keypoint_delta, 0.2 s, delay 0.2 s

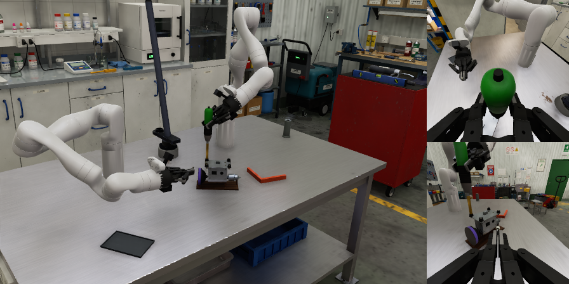R -72 664 1387, 76 9 64, 64 1 -77, 2. L 1 526 1584, -75 56 -36, -43 0 90, 34. Camera 804, 1 36 93, 100 -4 0

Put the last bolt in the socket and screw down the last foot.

R505499506503501496497500503 L500504500515500470486499531
